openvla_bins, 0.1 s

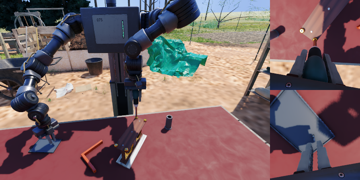R -484 293 774, 2 87 49, 52 -42 74, 10. L 5 51 737, 3 88 48, -100 1 4, 34. Base. Camera 665, -2 -88 -48

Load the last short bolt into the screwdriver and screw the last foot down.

128 130 129 128 129 128 24 128 129 129 128 128 128 57 128 128 128
